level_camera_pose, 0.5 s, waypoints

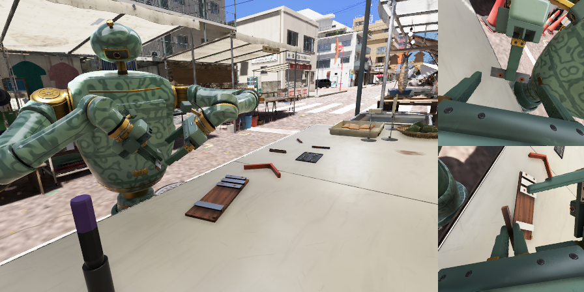R -204 202 662, 53 76 36, 83 -56 -4, 10. L -160 175 663, -83 56 4, -17 -32 93, 107. Base. Camera 374, -1 25 97, 100 5 0
R449550415553576536583444496010 L460544416417556504483468593107 B500500500

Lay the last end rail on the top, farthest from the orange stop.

R449550415553576536583444496000 L452549416418557505483468593107
